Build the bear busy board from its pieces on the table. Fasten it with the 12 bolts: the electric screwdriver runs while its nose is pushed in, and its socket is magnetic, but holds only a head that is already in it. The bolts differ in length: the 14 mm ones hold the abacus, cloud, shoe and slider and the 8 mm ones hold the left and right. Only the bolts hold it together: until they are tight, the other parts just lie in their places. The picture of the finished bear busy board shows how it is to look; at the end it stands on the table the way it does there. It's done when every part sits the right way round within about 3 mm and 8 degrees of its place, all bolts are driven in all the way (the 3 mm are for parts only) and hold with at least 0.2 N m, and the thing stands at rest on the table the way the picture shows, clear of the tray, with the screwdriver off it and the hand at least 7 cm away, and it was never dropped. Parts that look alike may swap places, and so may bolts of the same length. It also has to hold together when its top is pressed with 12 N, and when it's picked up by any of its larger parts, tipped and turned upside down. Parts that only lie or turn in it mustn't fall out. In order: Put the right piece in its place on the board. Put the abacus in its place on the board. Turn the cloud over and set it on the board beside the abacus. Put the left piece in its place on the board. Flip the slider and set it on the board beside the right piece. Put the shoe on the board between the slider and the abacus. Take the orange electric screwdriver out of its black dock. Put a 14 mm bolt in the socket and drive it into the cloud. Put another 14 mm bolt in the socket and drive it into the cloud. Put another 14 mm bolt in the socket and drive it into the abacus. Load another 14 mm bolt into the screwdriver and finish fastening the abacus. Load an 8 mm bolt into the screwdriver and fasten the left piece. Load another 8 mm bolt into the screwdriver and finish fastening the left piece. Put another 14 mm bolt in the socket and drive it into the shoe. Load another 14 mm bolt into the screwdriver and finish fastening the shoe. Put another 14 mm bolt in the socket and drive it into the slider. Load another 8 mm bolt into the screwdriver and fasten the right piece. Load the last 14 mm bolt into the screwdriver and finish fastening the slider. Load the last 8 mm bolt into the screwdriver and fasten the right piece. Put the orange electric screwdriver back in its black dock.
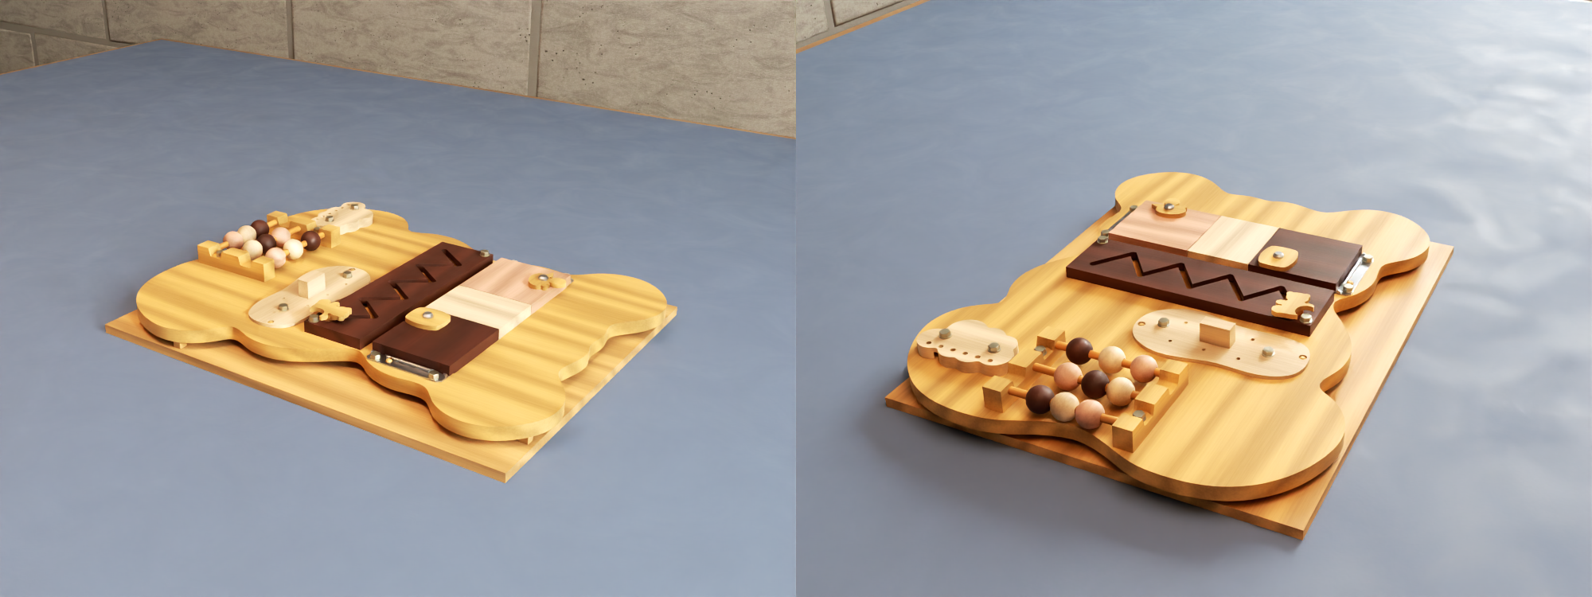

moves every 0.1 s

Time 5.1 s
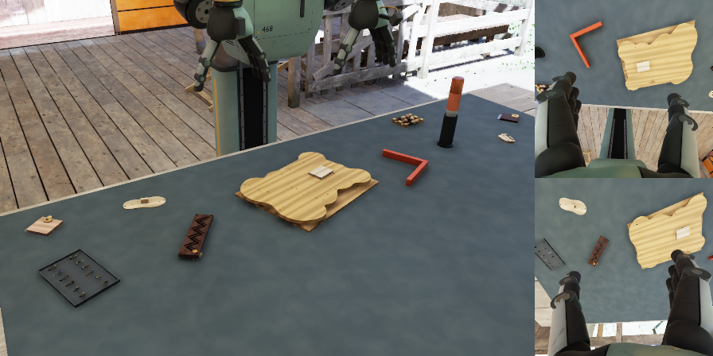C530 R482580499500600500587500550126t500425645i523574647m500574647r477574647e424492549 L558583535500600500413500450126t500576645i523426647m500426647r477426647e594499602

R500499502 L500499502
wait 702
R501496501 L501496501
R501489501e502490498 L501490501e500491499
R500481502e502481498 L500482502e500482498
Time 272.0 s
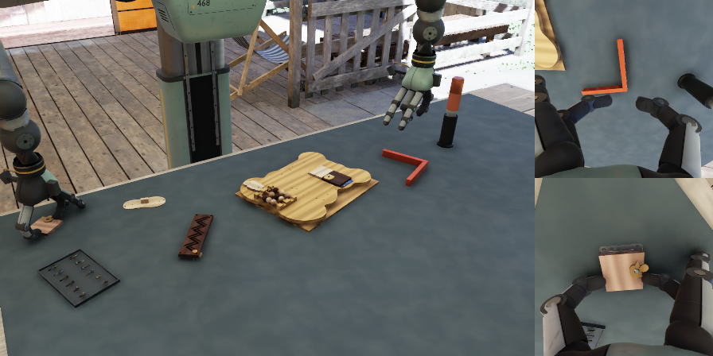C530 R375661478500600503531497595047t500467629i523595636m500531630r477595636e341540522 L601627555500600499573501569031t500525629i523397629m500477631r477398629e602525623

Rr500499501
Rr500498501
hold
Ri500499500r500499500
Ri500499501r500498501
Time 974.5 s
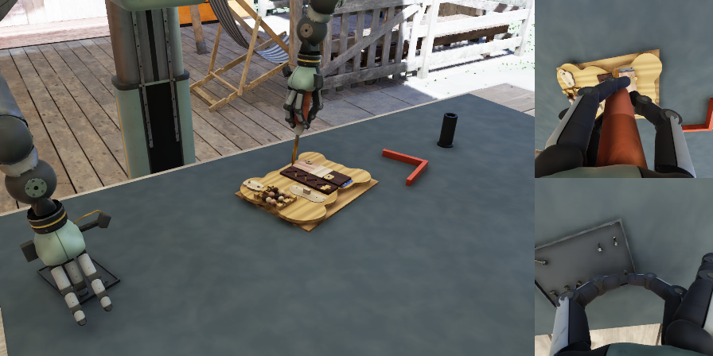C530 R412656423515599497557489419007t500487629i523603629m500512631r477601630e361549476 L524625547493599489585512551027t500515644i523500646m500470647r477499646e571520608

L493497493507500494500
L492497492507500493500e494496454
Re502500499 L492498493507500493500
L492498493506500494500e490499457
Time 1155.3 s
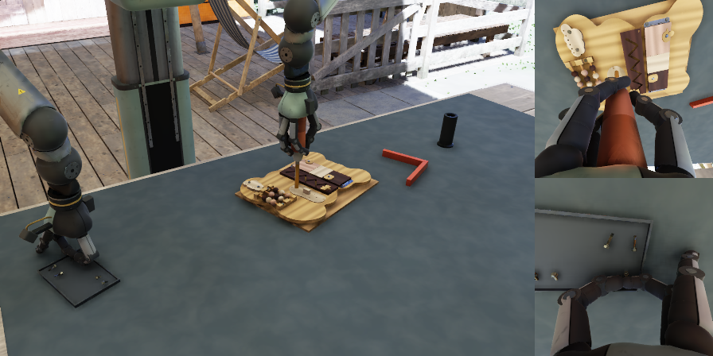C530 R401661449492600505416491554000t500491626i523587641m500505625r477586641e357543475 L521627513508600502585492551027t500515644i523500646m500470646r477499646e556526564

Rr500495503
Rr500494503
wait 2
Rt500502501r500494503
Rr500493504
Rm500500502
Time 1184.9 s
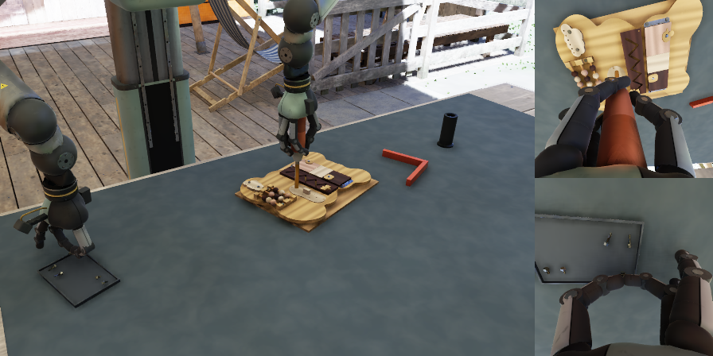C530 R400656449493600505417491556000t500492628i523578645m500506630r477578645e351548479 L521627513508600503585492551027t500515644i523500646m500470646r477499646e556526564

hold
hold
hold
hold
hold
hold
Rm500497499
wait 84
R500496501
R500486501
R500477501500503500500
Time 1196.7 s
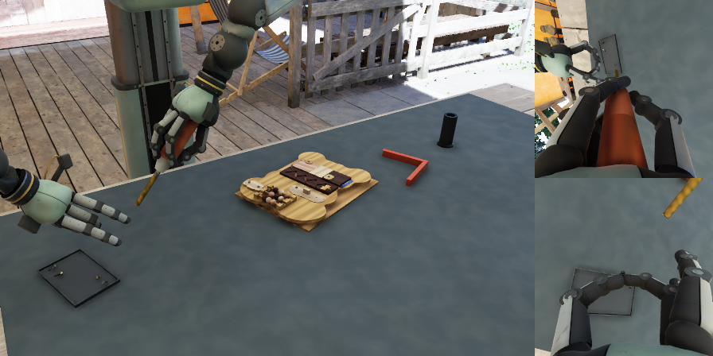C530 R415637442551579534581469449000t500492628i523578645m500506630r477578645e350546479 L452608462449581469569559542027t500515644i523500646m500470647r477499646e534530543

R506497499522529505500e514501495 L472501479495499506500
R506497499523527505500 L478507484497499504500
R506496498520523505500e515499494 L484511490498500502500
R506497501516517504500 L488512494
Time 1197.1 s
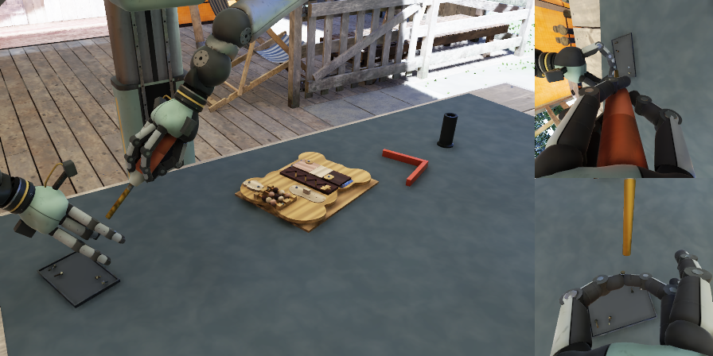C530 R418636441560571537556496417000t500492628i523578645m500506630r477578645e354546477 L442612455446577467566564540027t500515644i523500646m500470647r477499646e525535539

R502496501508509502500 L494506498
hold
hold
hold
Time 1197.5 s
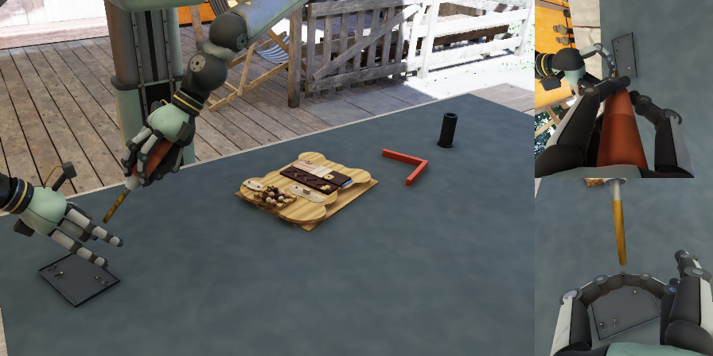C530 R418635441561570537551500414000t500492628i523578645m500506630r477578645e355546477 L441613454446577466566564540027t500515644i523500646m500470647r477499646e523536538

hold
hold
hold
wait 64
L497497501
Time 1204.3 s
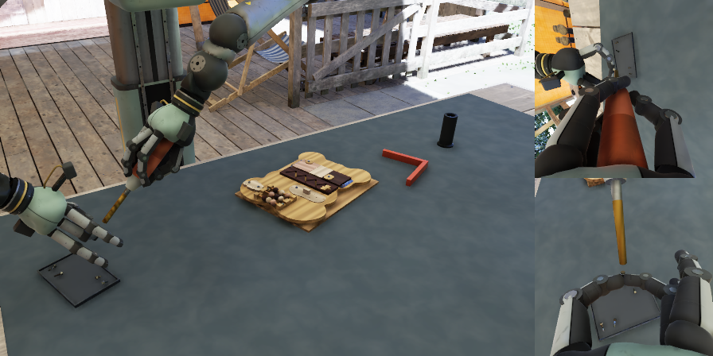C530 R418635441561570537552500414000t500492628i523578645m500506630r477578645e355546477 L441613454446577466566564540027t500515644i523500646m500470647r477499646e523536538

L494497499
L493497499
L496499500
L498499500
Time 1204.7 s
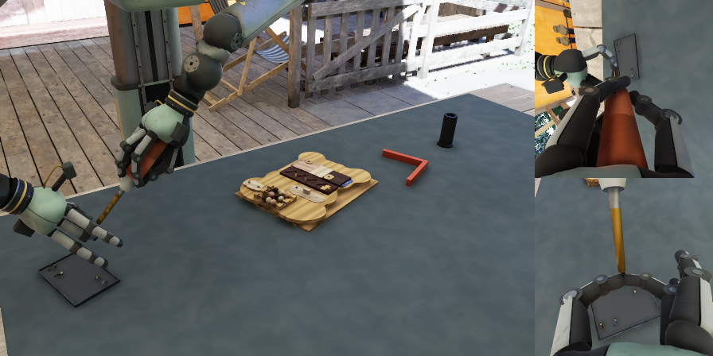C530 R418635441561570537552500414000t500492628i523578645m500506630r477578645e355546477 L438613453446577466566564540027t500515644i523500646m500470647r477499646e521536537

L499499500
L499499501e495497497
L499500501
L498500501
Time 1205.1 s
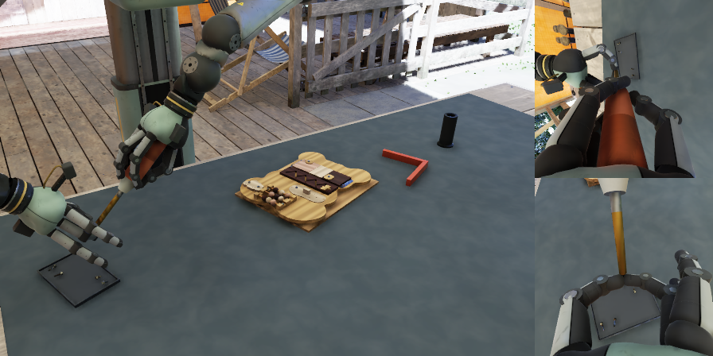C530 R418636441561570537551500414000t500492628i523578645m500506630r477578645e355546477 L438614453446577466566564540027t500515644i523500646m500470647r477499646e520536536

Ri500503498m500498499r500502499 L497502501
Rt500503497i500505497r500504497 L497502500
Rt500503498i500506497r500506497 L497502501
Ri500505497r500505497 L497501501
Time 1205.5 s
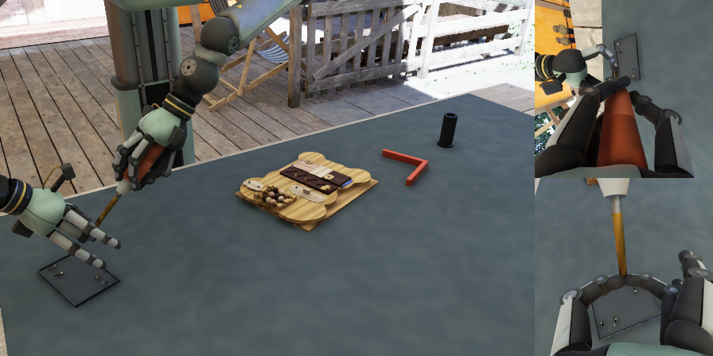C530 R417636441561571537551500414000t500492628i523583643m500506630r477583643e355546477 L437614452446577466566564540027t500515644i523500646m500470647r477499646e519536536

R503496503i500504498r500504498 L497501501
Rt500503497m500497499 L498501500
Rt500504497i500499501m500496499r500499500 L498502500
Rt500503498m500497499r500498501
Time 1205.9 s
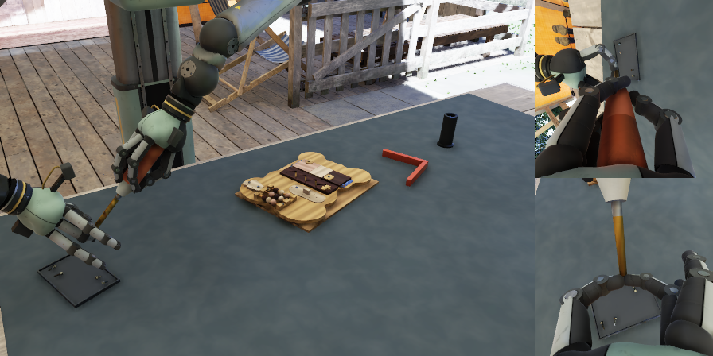C530 R417636441561571537551500414000t500492628i523585642m500506630r477584642e355546477 L437615452446577466566564540027t500515644i523500646m500470647r477499646e518537536

Rt500504497m500496499
Rt500503498i500498501m500498500r500498501
Ri500500499r500501500
Ri500501499r500502499
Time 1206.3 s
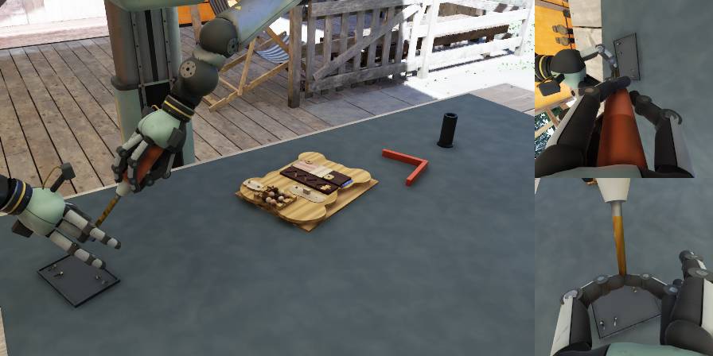C530 R417636441561571537551500414000t500492628i523582643m500506630r477583642e355546477 L437615452446577466566564540027t500515644i523500646m500470647r477499646e518537536

Ri500503499
Ri500503499r500502499 L499498501
L500497501
Rm500497499 L501496502
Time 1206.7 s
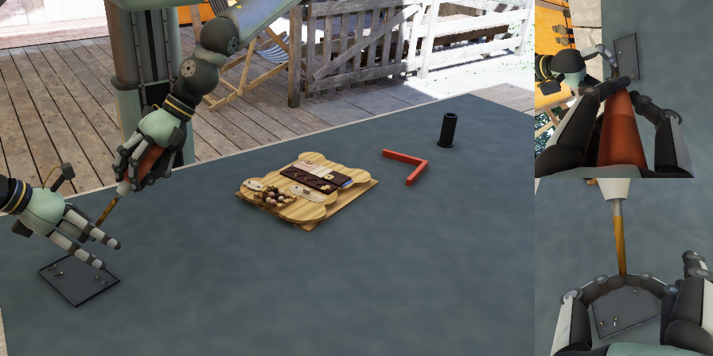C530 R418636441561570537551500414000t500492628i523586641m500506630r477586641e355546477 L437615452446577467566564540027t500515644i523500646m500470647r477499646e519537536

L501495502
hold
L500497501t500483492
hold
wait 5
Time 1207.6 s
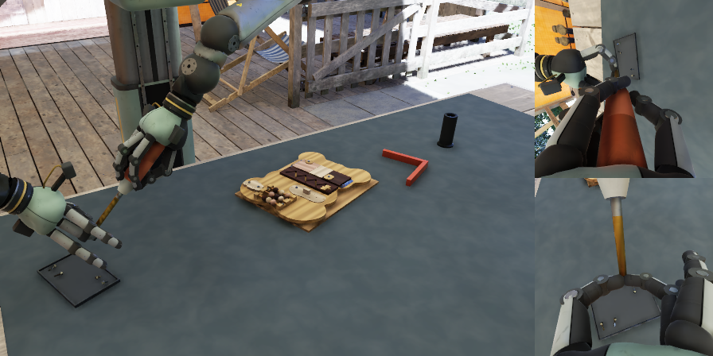C530 R418635441561570537551500414000t500492628i523585642m500506630r477586641e355546477 L437614452446577467566564540027t500515644i523500646m500470647r477499646e519536536

Ri500499500m500498500r500499501
hold
R500499502i500501500r500500499
R499500502t500502499i500502499r500502499
R498502501i500503498m500499500r500503498
R496504500i500503498r500504498
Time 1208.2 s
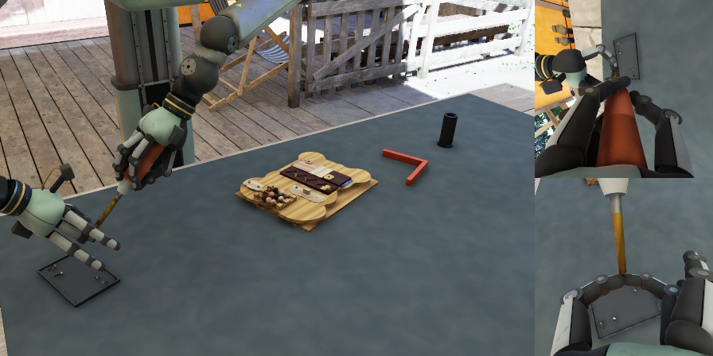C530 R417636440561570537552500414000t500492628i523587640m500506630r477588640e356546477 L437614452446577467566563540027t500515644i523500646m500470647r477499646e519536536

R496503500i500504498r500503498e507499496
R496502501i500503498
Ri500502499r500502498
R500499502t500501499r500502498
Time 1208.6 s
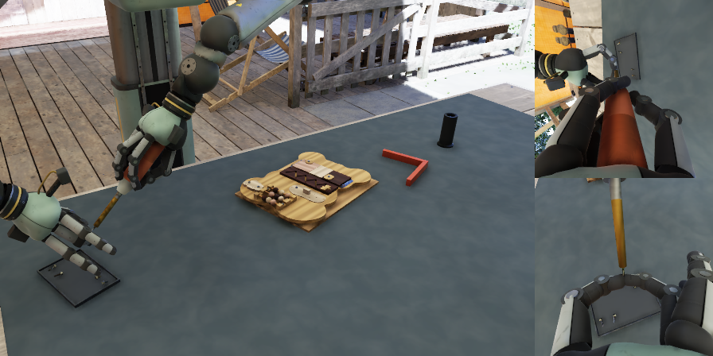C530 R416638439561570537551500414000t500493628i523591638m500506630r477590639e357546476 L437614452446577466566564540027t500515644i523500646m500470647r477499646e519536536

Ri500502499m500498499
Rr500502499
Ri500501499
Rt500500501
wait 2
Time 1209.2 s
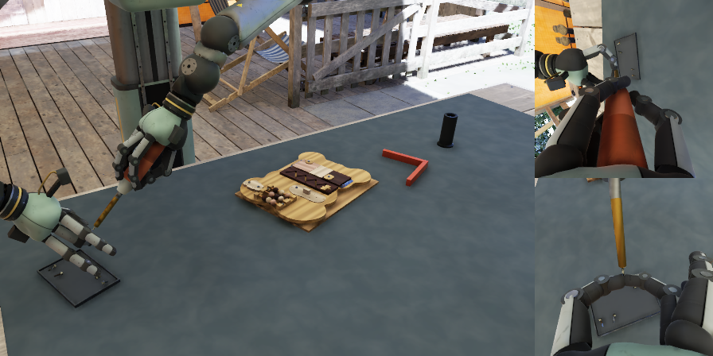C530 R416638439561570537552500414000t500493628i523592637m500505630r477592637e357546476 L437614452446577466566564540027t500515644i523500646m500470647r477499646e519536536

hold
hold
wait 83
Ri500501499r500501499
R501499503i500503498m500500499r500503497 L506493505
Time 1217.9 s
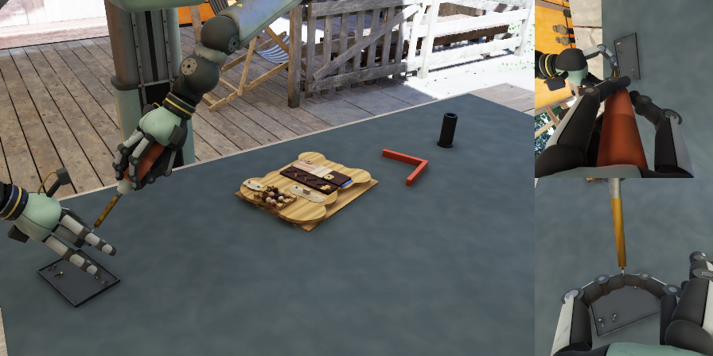C530 R416638439561570537552500414000t500493628i523593637m500505630r477593637e357546476 L437614453446577466566564540027t500515644i523500646m500470647r477499646e519536536

Rt500499500i500505496m500501500r500505496 L514486510
Rt500496501i500506495m500504501r500507495 L526485517501500499500
Rt500493501i500506495m500506501 L537489523502500497500e528485512
R497500503499502504500i500505496m500505500r500505496 L543493525503500495500
